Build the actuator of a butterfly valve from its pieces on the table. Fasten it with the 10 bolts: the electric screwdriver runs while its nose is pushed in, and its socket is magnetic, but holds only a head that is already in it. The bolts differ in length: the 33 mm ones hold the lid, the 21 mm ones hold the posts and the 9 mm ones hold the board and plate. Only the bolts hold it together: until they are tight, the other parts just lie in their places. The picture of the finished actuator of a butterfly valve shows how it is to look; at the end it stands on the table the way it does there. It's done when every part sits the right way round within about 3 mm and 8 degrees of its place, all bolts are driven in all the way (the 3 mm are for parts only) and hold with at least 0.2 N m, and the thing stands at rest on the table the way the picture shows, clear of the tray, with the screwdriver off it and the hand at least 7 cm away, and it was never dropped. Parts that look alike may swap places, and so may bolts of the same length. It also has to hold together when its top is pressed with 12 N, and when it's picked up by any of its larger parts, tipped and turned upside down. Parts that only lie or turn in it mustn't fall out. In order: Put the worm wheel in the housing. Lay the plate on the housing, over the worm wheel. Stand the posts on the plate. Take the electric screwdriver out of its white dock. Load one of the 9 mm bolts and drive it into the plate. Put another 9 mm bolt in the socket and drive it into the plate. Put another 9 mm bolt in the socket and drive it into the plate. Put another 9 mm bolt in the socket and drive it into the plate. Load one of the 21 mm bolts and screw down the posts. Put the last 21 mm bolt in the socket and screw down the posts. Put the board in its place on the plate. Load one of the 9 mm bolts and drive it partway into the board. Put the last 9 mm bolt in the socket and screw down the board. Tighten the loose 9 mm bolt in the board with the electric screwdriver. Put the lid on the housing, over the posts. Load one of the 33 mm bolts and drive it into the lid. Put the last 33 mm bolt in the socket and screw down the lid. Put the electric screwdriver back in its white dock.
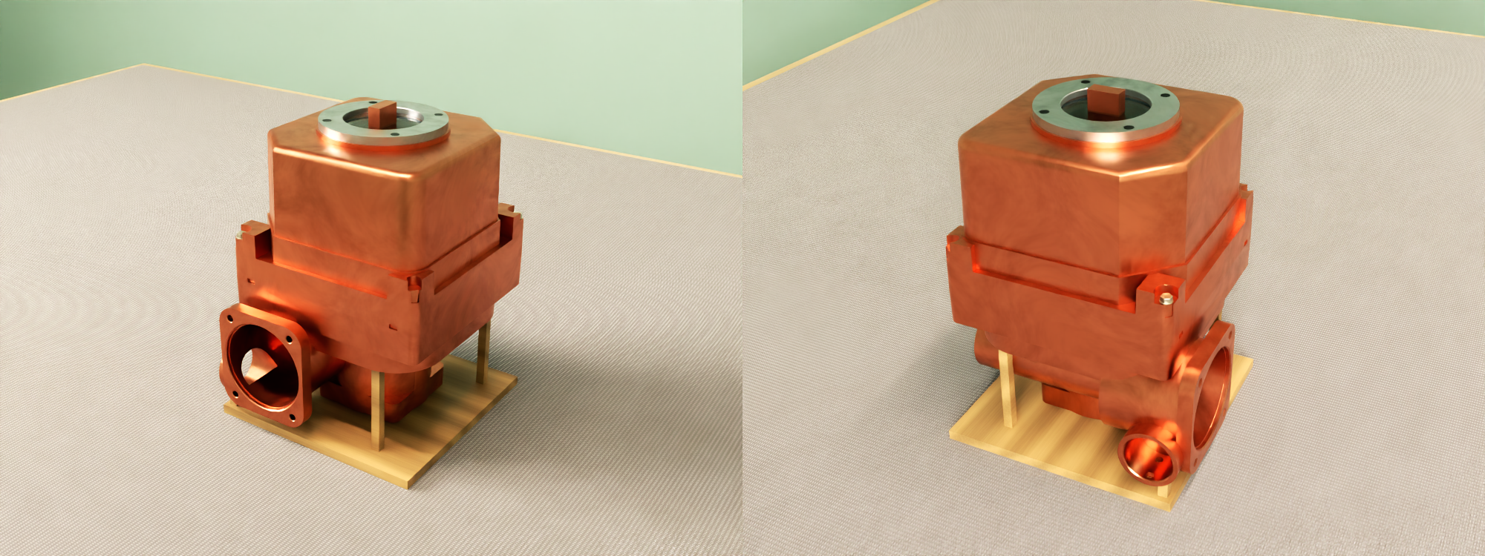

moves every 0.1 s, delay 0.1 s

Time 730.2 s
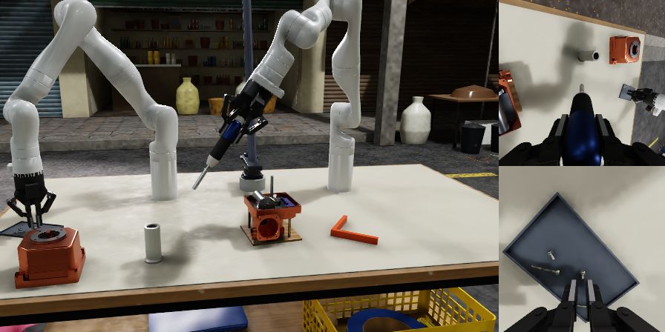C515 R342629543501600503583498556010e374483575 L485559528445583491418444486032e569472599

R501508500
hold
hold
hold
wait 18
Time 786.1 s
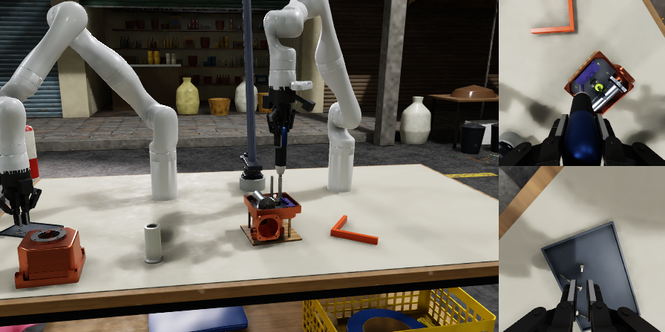C515 R333625543499600503555498583011e366484582 L520568553501600500449501414032e547468623

hold
hold
hold
hold
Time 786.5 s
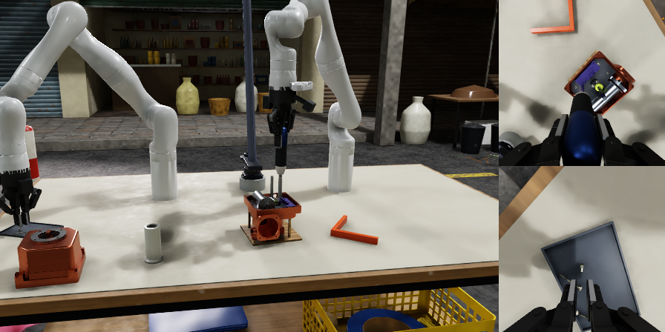C515 R333625543499600503555498583011e366484582 L521568553500600501449501414032e547468623

hold
hold
hold
hold
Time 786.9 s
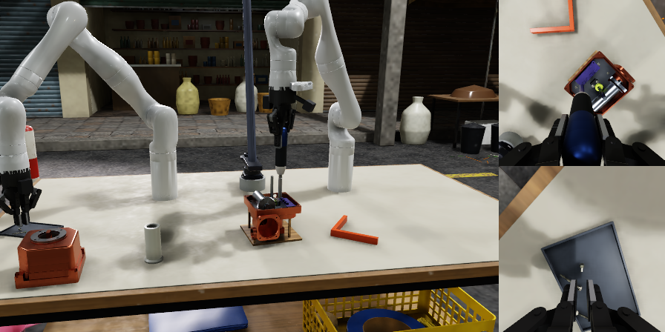C515 R333625543499600503555498583011e366484582 L521568553500600501449501414032e547468623

hold
hold
hold
L500503501
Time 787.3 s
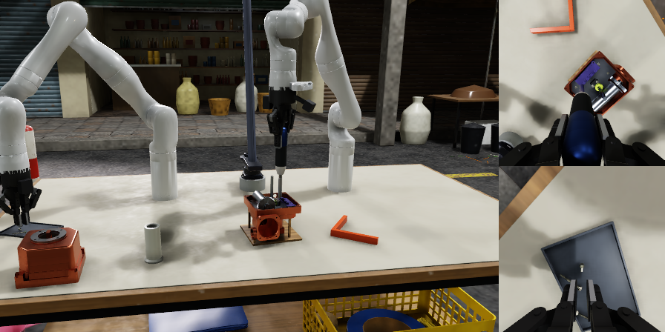C515 R333625543499600503555498583011e366484582 L521568553500600501449501414032e547468623

L501499501
L501495501
L500492500
L500487499
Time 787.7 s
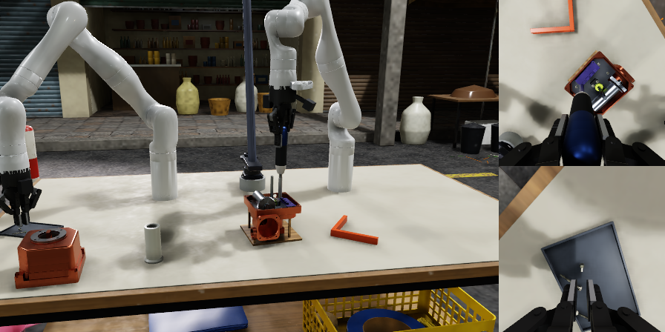C515 R333625543499600503555498583011e366484582 L521567553500600500449500414032e548468624

L500485499
L500489500
L500494500
hold
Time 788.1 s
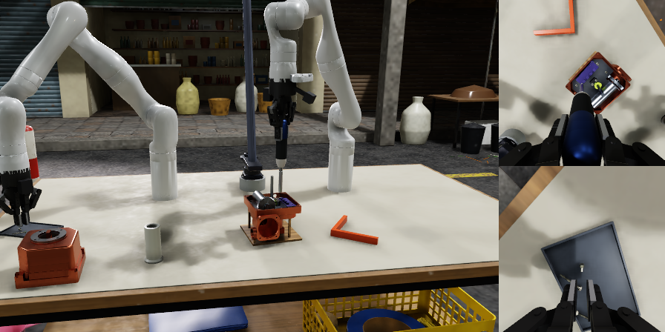C515 R333625543499600503555498583011e366484582 L521562553501600500449500414032e549467624

hold
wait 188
R500500500500500500503
R499503501500500500503
R497507502500501501503
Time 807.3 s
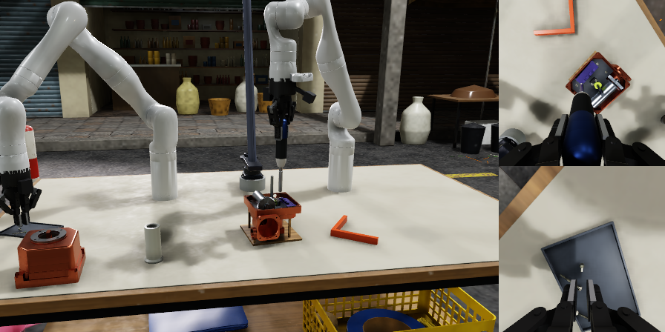C515 R332625542499600503555498583014e366485582 L521562553501600500449501414032e549467624

R496512503501502501496
R498513501
R499510500
hold
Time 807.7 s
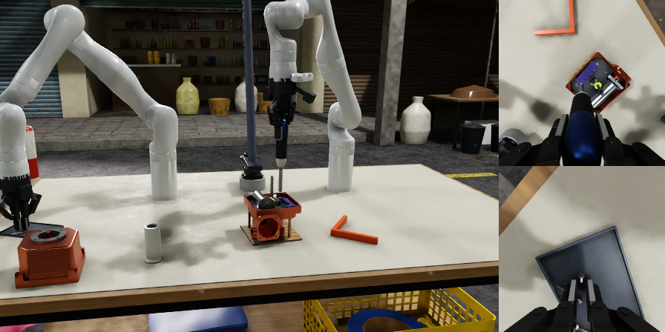C515 R331630543498600503557498582010e365487580 L521562553501600500449500414032e549467624

R501504500
hold
hold
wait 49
R500502500500500500495
